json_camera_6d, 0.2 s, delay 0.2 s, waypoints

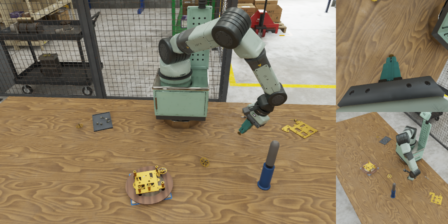R 332 78 1131, -36 67 66, -54 -72 44, 2. Camera 806, -3 -82 -57
{"arm": {"position": [0.332, 0.078, 1.131], "rotation": [-0.766, 0.195, -0.613, -0.536, -0.720, 0.441], "gripper": 0.002}}

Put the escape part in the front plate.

{"arm": {"position": [0.292, 0.082, 1.110], "rotation": [-0.917, 0.015, -0.398, -0.264, -0.773, 0.577], "gripper": 0.004}}
